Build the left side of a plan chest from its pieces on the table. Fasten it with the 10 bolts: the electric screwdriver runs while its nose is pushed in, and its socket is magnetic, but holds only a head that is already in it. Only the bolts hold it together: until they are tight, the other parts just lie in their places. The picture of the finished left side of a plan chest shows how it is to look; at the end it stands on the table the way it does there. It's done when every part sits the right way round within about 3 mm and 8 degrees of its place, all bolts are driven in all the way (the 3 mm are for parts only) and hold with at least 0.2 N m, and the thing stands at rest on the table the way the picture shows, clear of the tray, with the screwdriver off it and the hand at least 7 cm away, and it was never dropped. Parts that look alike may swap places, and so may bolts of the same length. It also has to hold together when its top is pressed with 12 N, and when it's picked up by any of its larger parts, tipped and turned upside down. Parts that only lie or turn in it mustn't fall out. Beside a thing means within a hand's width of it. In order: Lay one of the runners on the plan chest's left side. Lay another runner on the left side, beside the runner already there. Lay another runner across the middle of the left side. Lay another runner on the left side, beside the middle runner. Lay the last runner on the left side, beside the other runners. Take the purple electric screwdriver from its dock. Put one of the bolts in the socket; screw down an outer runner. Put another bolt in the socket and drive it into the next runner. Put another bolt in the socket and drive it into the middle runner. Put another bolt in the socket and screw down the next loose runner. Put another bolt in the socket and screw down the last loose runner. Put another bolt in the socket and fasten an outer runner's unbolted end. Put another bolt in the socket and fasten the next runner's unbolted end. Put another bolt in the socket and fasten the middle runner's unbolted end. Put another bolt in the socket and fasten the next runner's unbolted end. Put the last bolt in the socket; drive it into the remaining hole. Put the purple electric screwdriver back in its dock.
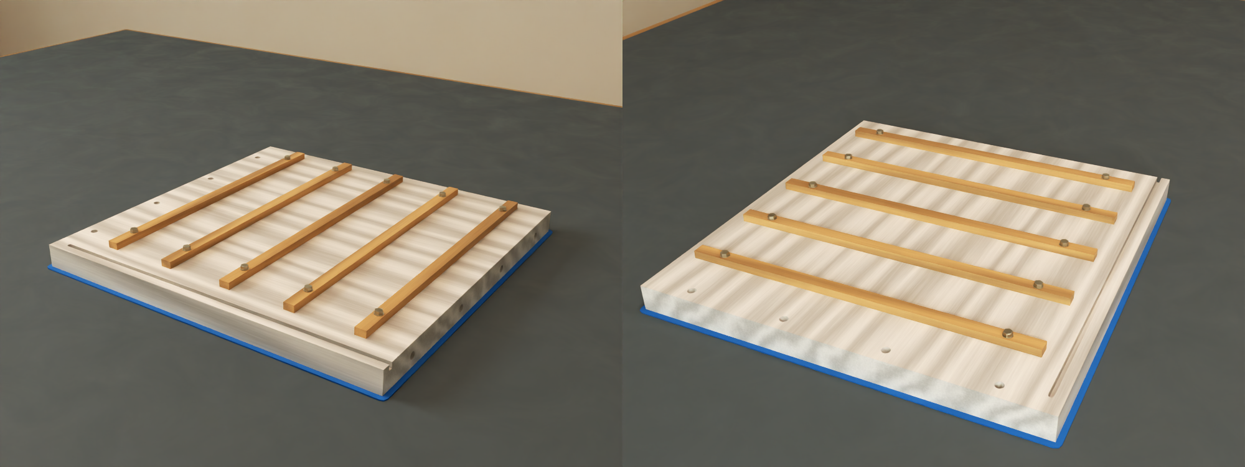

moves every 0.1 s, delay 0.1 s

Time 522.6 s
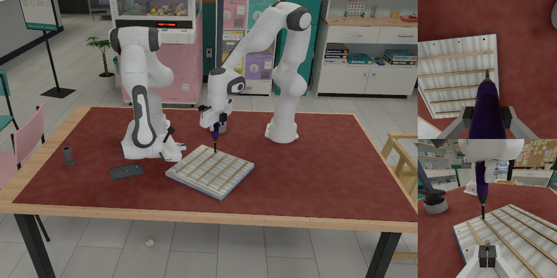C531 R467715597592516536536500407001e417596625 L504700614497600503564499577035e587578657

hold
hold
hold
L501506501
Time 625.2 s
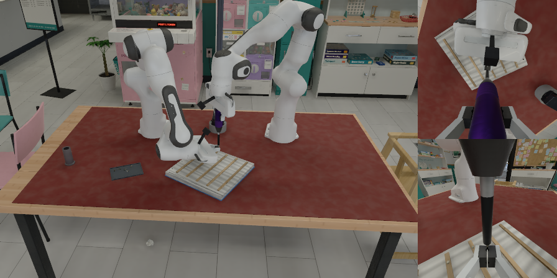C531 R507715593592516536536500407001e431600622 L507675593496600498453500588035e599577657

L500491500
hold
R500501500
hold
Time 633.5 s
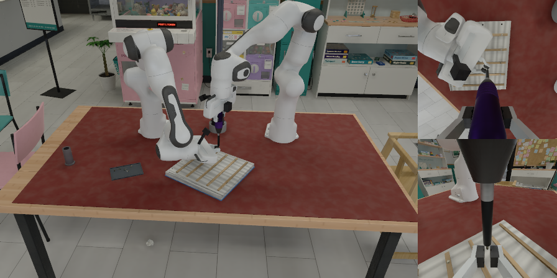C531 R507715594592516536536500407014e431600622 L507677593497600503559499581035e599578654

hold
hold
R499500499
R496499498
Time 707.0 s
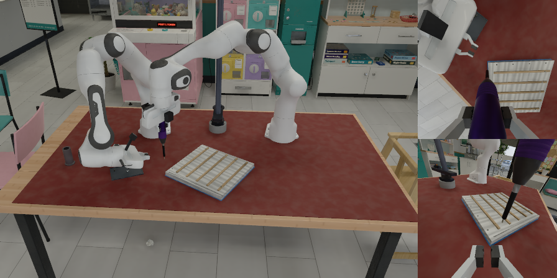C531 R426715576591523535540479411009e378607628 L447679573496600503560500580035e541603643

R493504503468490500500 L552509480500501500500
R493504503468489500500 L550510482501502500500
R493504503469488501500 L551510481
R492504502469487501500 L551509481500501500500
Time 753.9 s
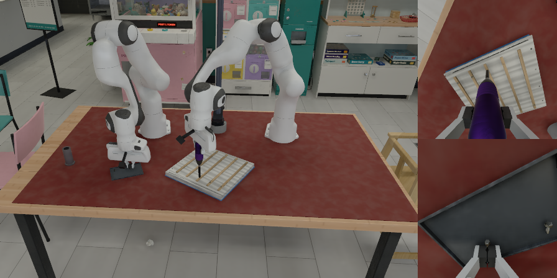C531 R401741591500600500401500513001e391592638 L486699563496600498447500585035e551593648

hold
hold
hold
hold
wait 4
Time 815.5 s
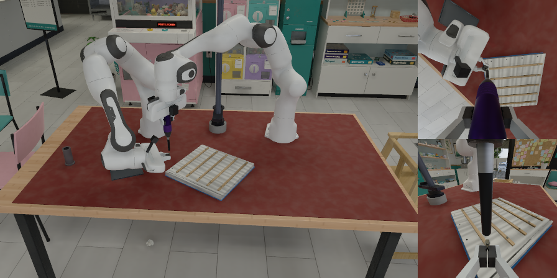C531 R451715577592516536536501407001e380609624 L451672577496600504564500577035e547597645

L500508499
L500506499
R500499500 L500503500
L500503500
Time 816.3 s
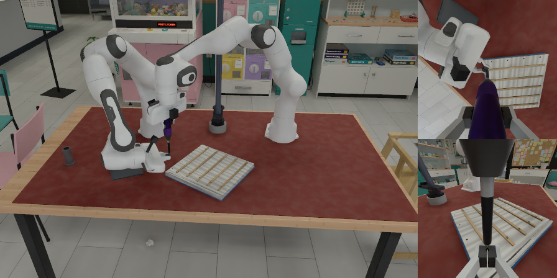C531 R451715577592516535536501407001e380609624 L451676576496600504564500577035e546598645

hold
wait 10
L500501501500496499500
L501500501500488499500
L501500502499483500500
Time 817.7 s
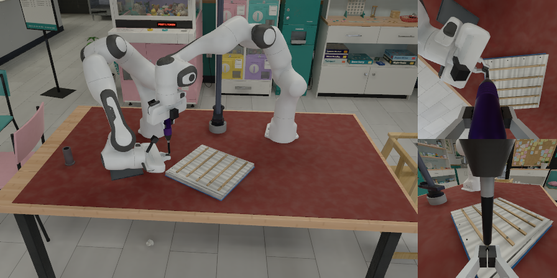C531 R451715577592516536536501407001e380609624 L451676576496600504563500578035e547598645

L501500502500482500500e498499507
L500500502500482499500
L499500501500482499500
L499500500501482500500
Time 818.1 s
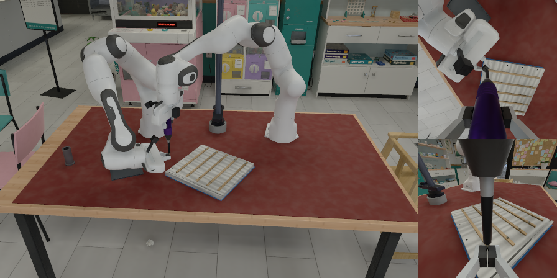C531 R451715577592516536536501407001e380609624 L451676577495600501540501592035e546597648

L500500499501482500500
L501500500501482500500
L501500501500482500500
L501500501500482500500
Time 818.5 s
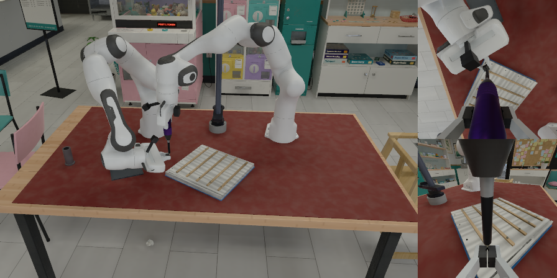C531 R451715577592516536536501407001e380609624 L451676577495600501513500599035e546597649

L500499501500482499500
L499499500501482499500
L499499500500482500500
L499499500500482500500
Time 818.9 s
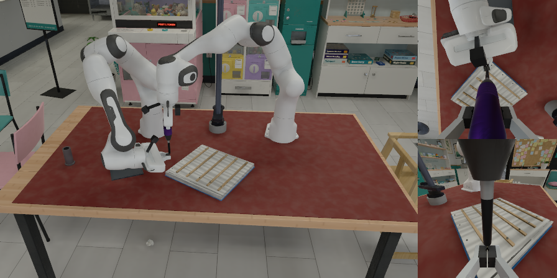C531 R451715577592516536536501407001e380609624 L451676577495600499485500599035e546597650

L500499500500482500500
L500499500501482500500e496502505
L500499501500482500500
L499499501500488500500
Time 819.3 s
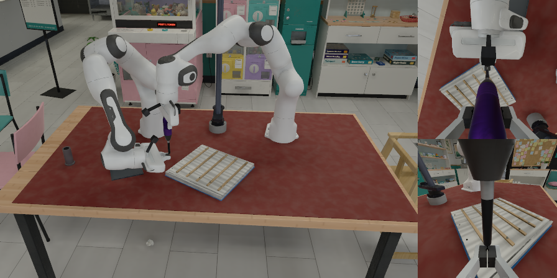C531 R451715577592516536536501407001e380609624 L451676577495600498458500591035e545597651

L499500501500500500500
L500500500501505500500
hold
L500500500500501500500
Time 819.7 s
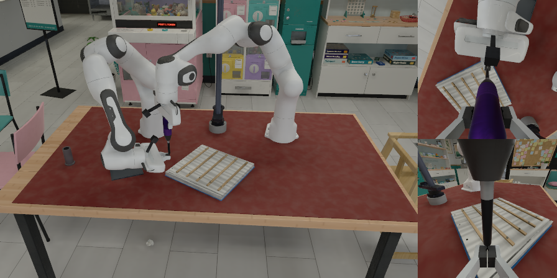C531 R451715577592516536536501407001e380609624 L451677577496600498452500588035e544598652

hold
hold
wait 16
R500500500500500500515
R500500500500500500508
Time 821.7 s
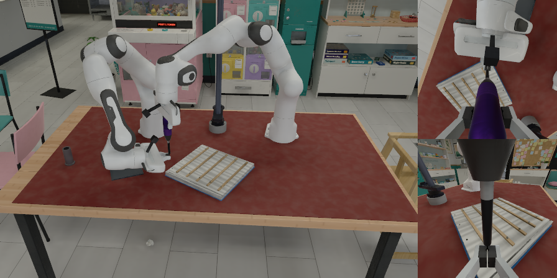C531 R451715577592516536536501407001e380609624 L451677577496600497453500588035e544598652

hold
hold
R499500499
R495499498
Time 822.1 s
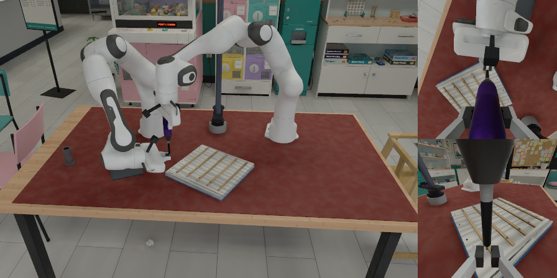C531 R451715577592516536536501407009e380609624 L451677577496600498453500588035e544598652

R491497497499500500500 L501500500
R486492496497500499500 L505505501500499500500
R484484496494500498540 L510513502500498501500
R484474497490501498540 L516522504500497501500
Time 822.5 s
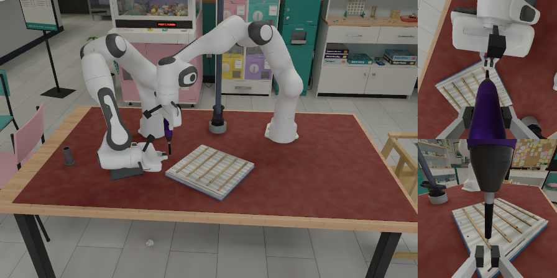C531 R446713576592516535536497407009e379608625 L452679578496600498452500588035e544598652

R487463499486501497540 L519528504500496500500
R491453501481501495540e513467533 L519531503500497500500
R494448503478501495528 L515528502500498500500
R495450504476501495500 L510520502
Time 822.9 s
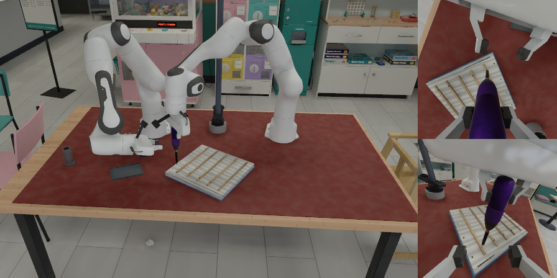C531 R441696576594519529533473410063e383597636 L460691579496600497448500585035e546596653

R495456505474501495500 L504511501500499500500
R493464505472501494500 L502504500
R493471505470501494500 L501501500
R493479505468501495500 L500500500
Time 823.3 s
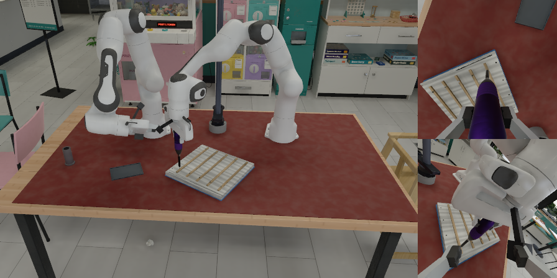C531 R438678578596522519529437428070e398584651 L462696579496600497447500585035e545596653

R494485506467501496500
R494491506466501497500
R494495506466500498500
R494497507466500499500
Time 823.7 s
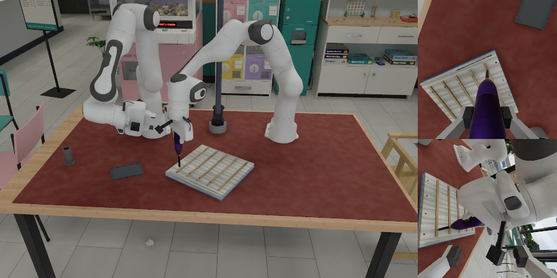C531 R436673580597524505524408468070e413579659 L462696579496600497447500585035e545596653

R493499507466501499500
R494500506467501500500
R493500506467501501500e518500507
R494501506466501502500
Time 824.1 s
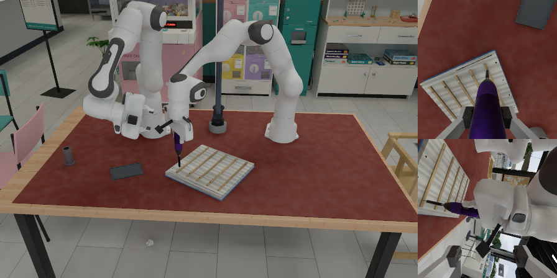C531 R433672583597523492524404517070e421578663 L462696579496600497447500585035e545596653

R493503506466502503500
R494505507467502503500
R493507507467502504500
R493511506467502504500
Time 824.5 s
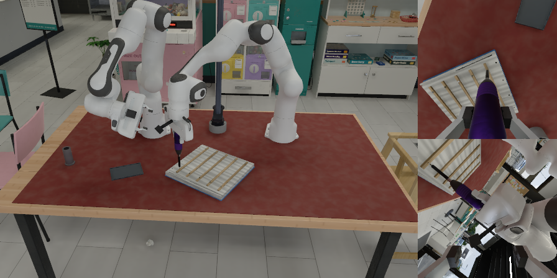C531 R430674586596519479529426561070e426578666 L462696579496600497447500585035e545596653

R493516505467502505500
R493521506467503506500
R493523506468504507500
R494523505472504506500
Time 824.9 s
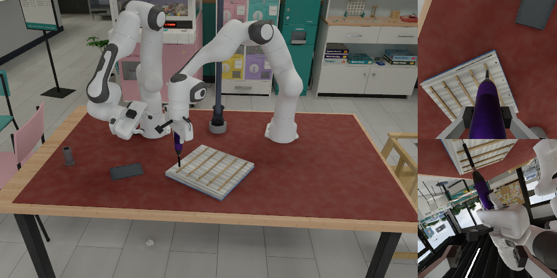C531 R427682588593513467536468588070e420578664 L462696579495600497447500585035e545596653

R495520505478503505500
R497514504485502504500
R498508502491501503500
hold
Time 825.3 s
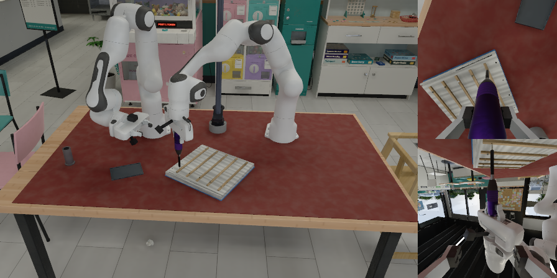C531 R425689590591509459541498591070e408579661 L462696579496600497447500585035e545596653

hold
hold
hold
hold
hold
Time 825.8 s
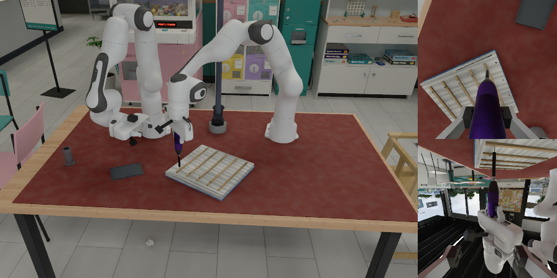C531 R425689590591509459541500591070e407579660 L462696579496600497447500585035e545596653

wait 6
L500500499
hold
hold
hold
L500501500
L501502500
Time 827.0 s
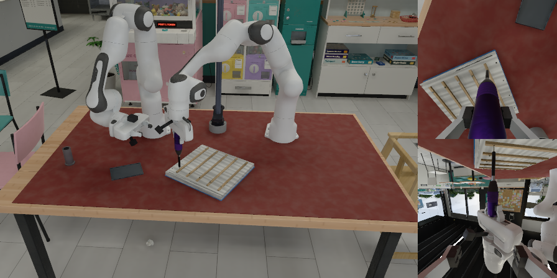C531 R425689590591509459541500591070e407579660 L462696579496600497447500585035e545597653

hold
hold
hold
hold
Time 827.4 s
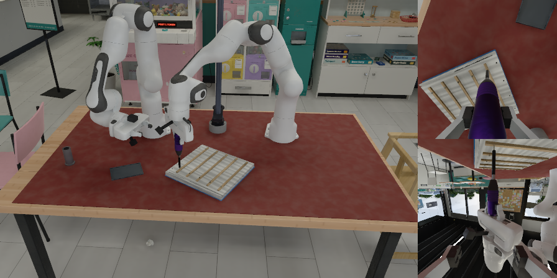C531 R425689590591509459541500591070e407579660 L462697579495600497447500585035e545597653

hold
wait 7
L499500500
L499502500
L500503500
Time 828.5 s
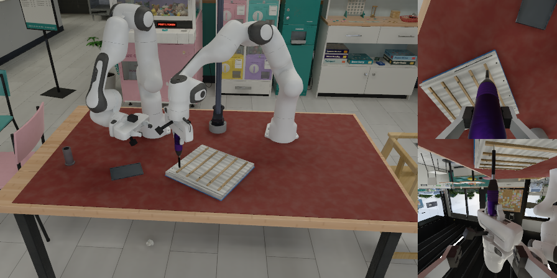C531 R425689590591509459541500591070e407579660 L462697579496600497447500585035e545597653

L500503500
L500503500
L500503500
L500504500
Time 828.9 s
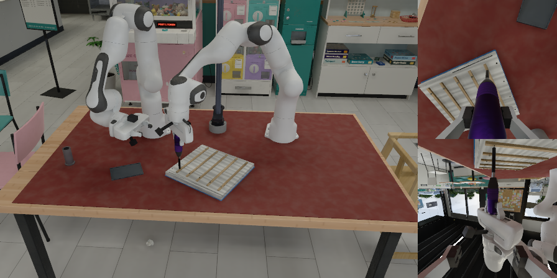C531 R425689590591509459541500591070e407579660 L462699579496600498447500585035e544597652

L500505500
L500506501
L500506501
L500506501
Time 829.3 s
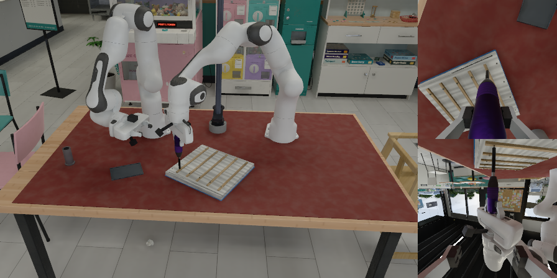C531 R425689590591509459541500591070e407579660 L462700579496600498447500585035e544598652

L500506501
hold
hold
hold
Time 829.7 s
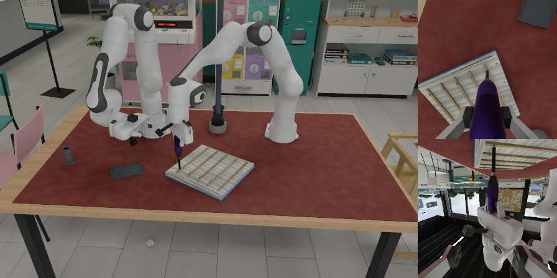C531 R425689590591509459541500591070e407579660 L462700579496600498447500585035e544598652

hold
hold
L500505501
L500506501
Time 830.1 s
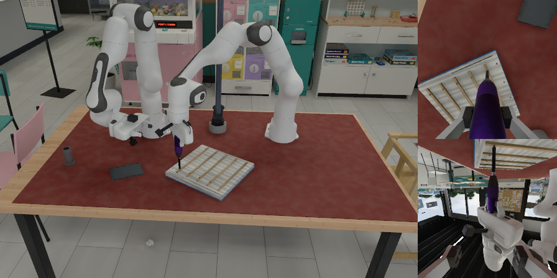C531 R425689590591509459541500591070e407579660 L462700579496600498447500585035e544598652

hold
hold
hold
hold
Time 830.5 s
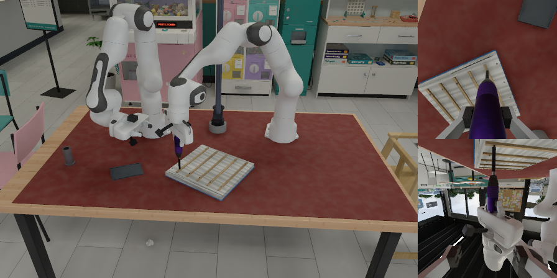C531 R425689590591509459541500591070e407579660 L462700579496600498447500585035e544598652

hold
hold
hold
hold
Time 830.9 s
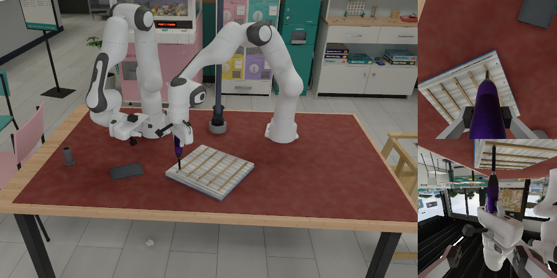C531 R425689590591509459541500591070e407579660 L462700579496600498447500585035e544598652

hold
L500505501
L500506501
hold
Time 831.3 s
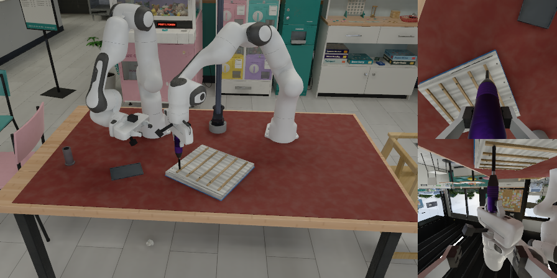C531 R425689590591509459541500591070e407579660 L462700579496600498447500585035e544598652

hold
hold
L500506501
hold
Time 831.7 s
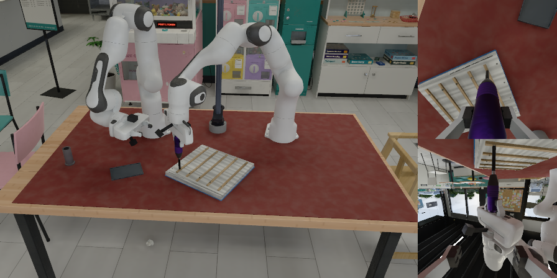C531 R425689590591509459541500591070e407579660 L462701579496600498447500585035e544598652

L500506501
hold
hold
hold
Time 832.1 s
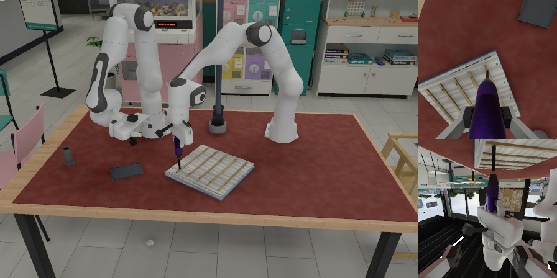C531 R425689590591509459541500591070e407579660 L462701579496600498447500585035e543598652

hold
hold
hold
L501506501
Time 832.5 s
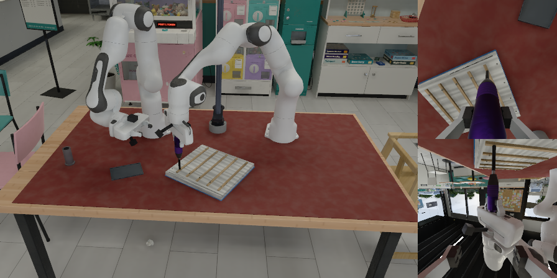C531 R425689590591509459541500591070e407579660 L462701579496600498447500585035e543598652

hold
hold
hold
hold
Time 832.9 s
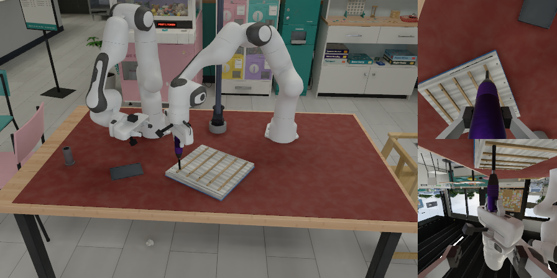C531 R425689590591509459541500591070e407579660 L462701579496600497447500585035e544598652

hold
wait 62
R504501498500499500500 L501503501
R510501494500498501500 L501500501e498501503
R519502488500495501500 L501493500
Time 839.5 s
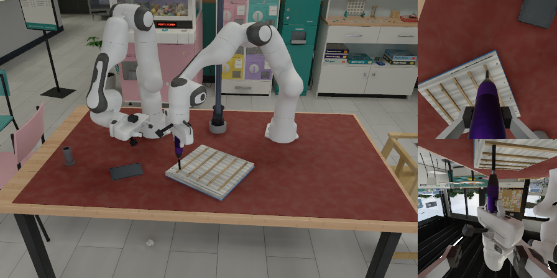C531 R426690589591509460540500592070e407579660 L462700579495600497447500585035e544598652

R527503482500493501500 L501487500500501499500
R538504478501491501500 L507480496500506499500
R545504474501490501500e484508481 L512477492500511500500
R548504472500489501500 L522482485500518500500
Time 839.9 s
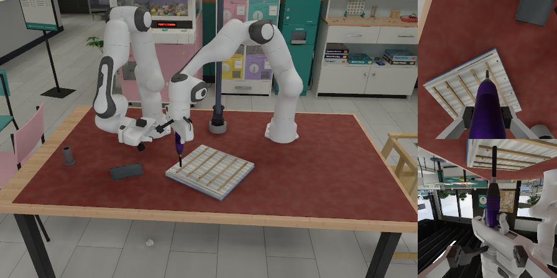C531 R440691581595510471529500596070e404581655 L464694578496600497452501588035e546596653

R547503472500489500500 L530489480501525500500
R544503475500489500500 L534492477501527500500
R538503479500491499500 L533494479500526500500
R529503484500494499500 L526495483500521501500
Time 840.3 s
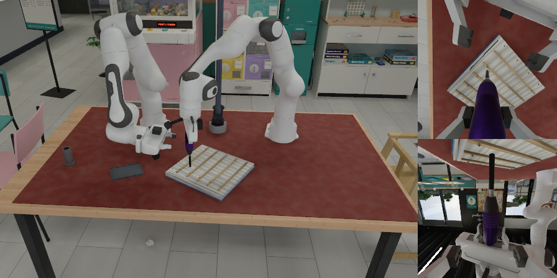C531 R459692570599509488513500599070e395587644 L476690570495600500487500599035e554591649

R519502489500496500500 L518496488500515500500
R510501494500498500500 L510497493500508500500
hold
hold
